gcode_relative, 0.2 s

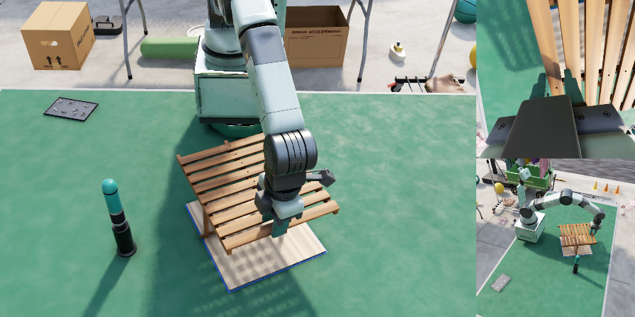R 575 80 180, -12 -6 -99, -89 -44 13, 30. Camera 1165 22 910, -73 -2 -68, -2 100 0

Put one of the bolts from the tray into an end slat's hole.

G91 G1 X-0.9 Y-1.1 Z0.0
